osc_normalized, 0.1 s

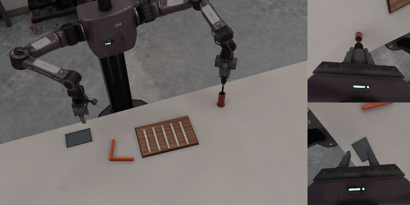R 402 -288 927, 0 1 -100, 87 -50 0, 50. L 507 498 1004, 2 -1 -100, -65 -76 0, 31. Base. Camera 1650 -276 2324, -64 20 -75, 37 93 -7

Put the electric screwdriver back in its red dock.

[0.000, 0.000, 0.000, 0.000, 0.000, 0.000, 0.09, 0.000, 0.000, -0.012, 0.000, 0.000, 0.000, 1.00, 0.000, 0.000, 0.000]
